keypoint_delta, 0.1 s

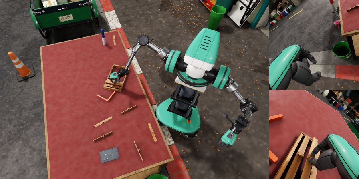R -239 1520 1132, -10 99 2, -95 -10 29, 0, tips 15 37 125, 16 55 126, 6 45 65, -10 42 58, -22 41 52. L 582 1317 446, -1 100 0, 67 0 74, 14, tips 15 -26 124, 15 -67 126, 7 -43 75, -10 -40 66, -21 -39 59. Base. Camera 1579, -1 83 56, 100 2 0

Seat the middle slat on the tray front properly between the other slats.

R501506499496499502496498502t501508498i501492497m500500500r500499501l501499501 L500500500t500500500i500500499m500500500r500500500l500500500
